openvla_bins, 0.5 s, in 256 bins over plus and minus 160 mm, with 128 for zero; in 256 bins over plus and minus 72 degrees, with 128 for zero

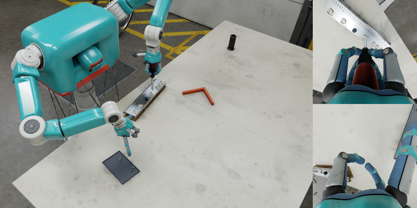R -115 144 1320, 31 52 80, -95 19 24, 6, tips 0 -10 111, 97 0 108, 0 10 111, -96 0 108. L -19 -162 1457, -3 73 69, -78 -44 44, 22, tips 0 19 121, 18 0 122, 0 -17 121, -18 0 121. Base. Camera 1091, 0 -71 -70

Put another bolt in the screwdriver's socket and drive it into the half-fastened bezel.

115 155 115 143 161 192 11 128 128 128 128 128 128 128 128 128 128 128 128 128 128 128 128 128 128 15 128 128 128 128 128 128 128 128 128 128 128 128 128 128 128
